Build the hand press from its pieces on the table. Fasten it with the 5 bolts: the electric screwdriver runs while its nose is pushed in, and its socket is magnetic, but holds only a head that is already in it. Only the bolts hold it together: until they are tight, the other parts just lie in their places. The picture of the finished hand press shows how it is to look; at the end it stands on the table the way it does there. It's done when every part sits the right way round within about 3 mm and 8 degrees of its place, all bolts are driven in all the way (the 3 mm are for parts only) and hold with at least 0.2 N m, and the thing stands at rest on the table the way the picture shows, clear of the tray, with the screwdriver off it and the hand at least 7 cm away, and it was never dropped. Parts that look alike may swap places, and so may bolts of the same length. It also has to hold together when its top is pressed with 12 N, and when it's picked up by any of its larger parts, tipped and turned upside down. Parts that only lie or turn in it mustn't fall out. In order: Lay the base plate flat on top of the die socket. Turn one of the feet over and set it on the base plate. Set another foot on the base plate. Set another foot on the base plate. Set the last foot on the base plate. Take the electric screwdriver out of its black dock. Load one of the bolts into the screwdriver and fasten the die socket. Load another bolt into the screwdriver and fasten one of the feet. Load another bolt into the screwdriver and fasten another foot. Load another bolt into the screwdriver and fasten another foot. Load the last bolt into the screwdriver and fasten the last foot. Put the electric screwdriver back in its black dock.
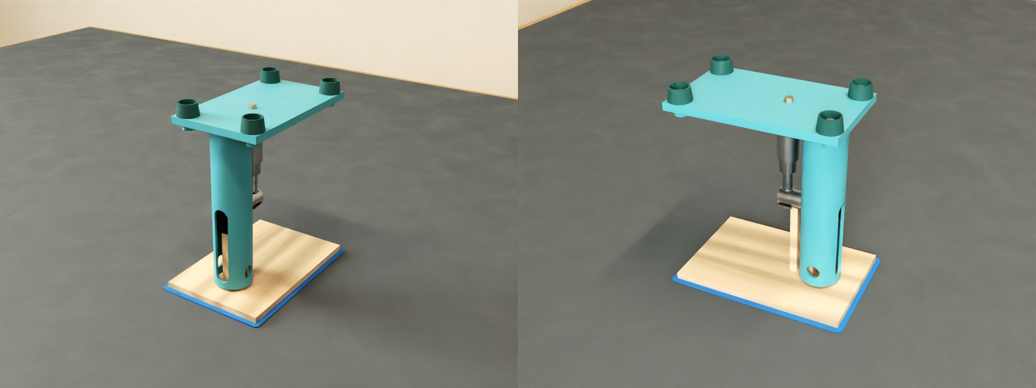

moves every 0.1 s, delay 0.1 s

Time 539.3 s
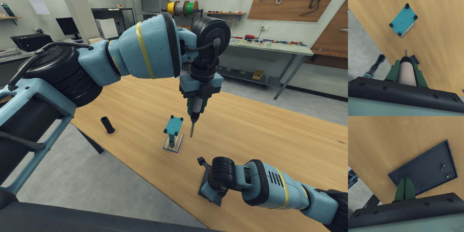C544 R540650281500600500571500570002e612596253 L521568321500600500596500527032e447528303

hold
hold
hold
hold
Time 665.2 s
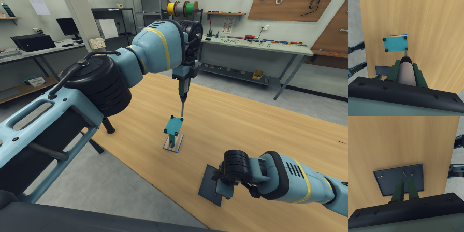C544 R549641282500600500459500409012e620585254 L513572357500600500559500581032e464531300

hold
hold
hold
hold
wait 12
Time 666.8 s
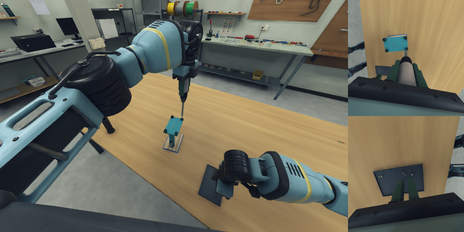C544 R549641282500600500459500409012e620585254 L513572357500600500559500581032e464531300

hold
hold
hold
hold
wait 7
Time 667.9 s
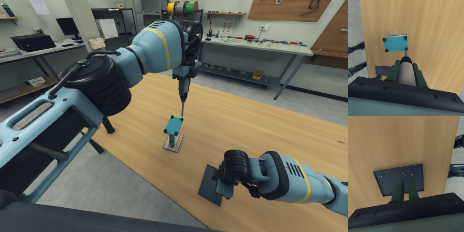C544 R549641282500600500459500409012e620585254 L513572357500600500559500581032e464531300

hold
hold
hold
hold
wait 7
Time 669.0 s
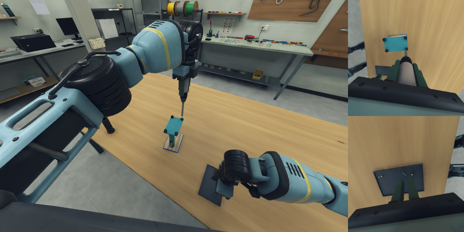C544 R549641282500600500459500409012e620585254 L513572357500600500559500581032e464531300

hold
hold
hold
hold
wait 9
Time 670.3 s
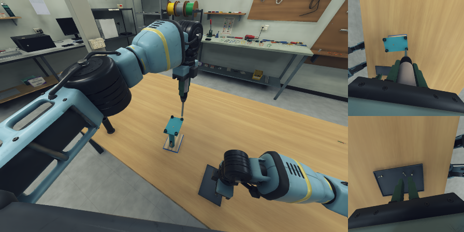C544 R549641282500600500459500409012e620585254 L513572357500600500559500581032e464531300

L500500500
L500502500
L500504501
L500505501
L500504501
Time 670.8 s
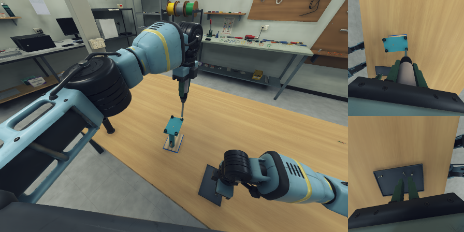C544 R549641282500600500459500409012e620585254 L513573358500600500559500581032e464532300

L500503501
L500502500
L500502499
L500502500
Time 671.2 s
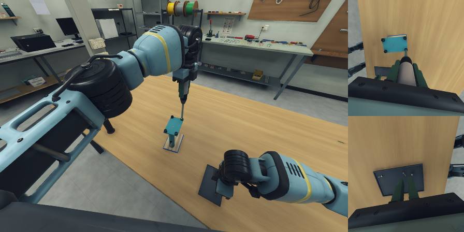C544 R549641282500600500459500409012e620585254 L513575358500600500559500580032e464533300

L500502500
L500502500
L500501499
L499501499
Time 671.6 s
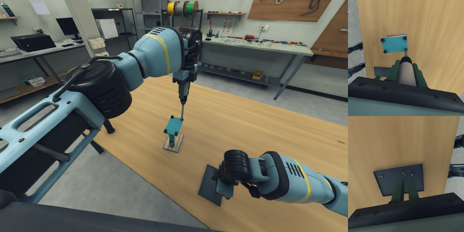C544 R549641282500600500459500409012e620585254 L513576358500600500559500581032e464533300

L499502500
L500502500
L500502500
L500502500500500500500
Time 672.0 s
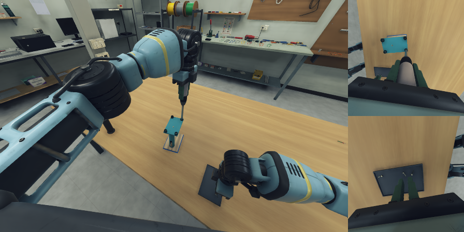C544 R549641282500600500459500409012e620585254 L513577358500600501559500581032e463534301

hold
hold
hold
hold
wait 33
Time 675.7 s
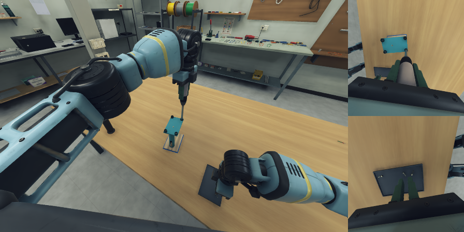C544 R549641282500600500459500409012e620585254 L513577358500600501559500581032e463534301

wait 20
L500504500
L500506500
L500506500
L500506500
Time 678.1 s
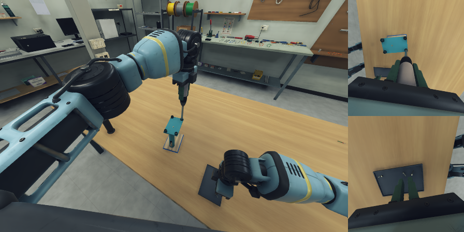C544 R549641282500600500459500409012e620585254 L513578358500600501559499581032e463534301

L500507500
L500507501
L500507501
L500508500
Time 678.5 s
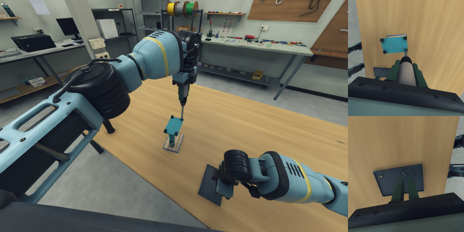C544 R549641282500600500459500409012e620585255 L513578358500600501559499581032e463534301

hold
L500509501
L500509501499501500500
hold
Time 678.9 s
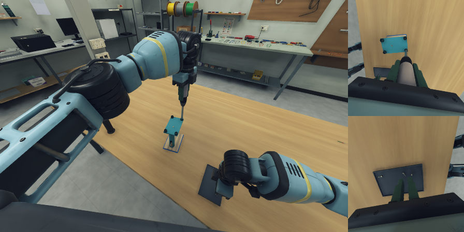C544 R549641282500600500459500409012e620585255 L513578358500600501560499580032e462535301

hold
hold
hold
hold
